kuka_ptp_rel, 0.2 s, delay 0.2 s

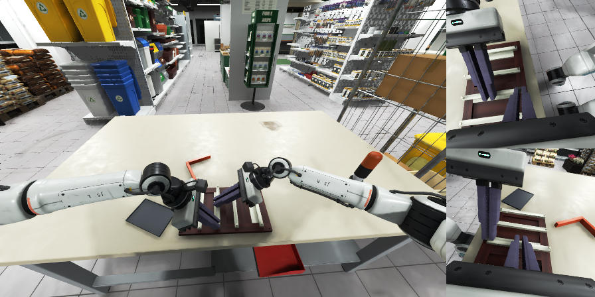R joints 57 39 -75 93 -78 49 -53, 471 -7 38, 3 75 -66, 100 -3 1, 8. L joints 75 37 -93 111 -95 55 -21, 391 4 39, -2 -50 -87, -100 3 0, 6. Torso joints 310. Base. Head -4 38. Camera 155 -6 532, 79 -5 -61, -7 -100 0

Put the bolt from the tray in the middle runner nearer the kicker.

R: GRIP(9.0)
L: PTP_REL {A1 -3.11, A2 2.49, A3 1.24, A4 -0.35, A5 3.18, A6 -3.93, A7 -6.15}
L: GRIP(0.0)
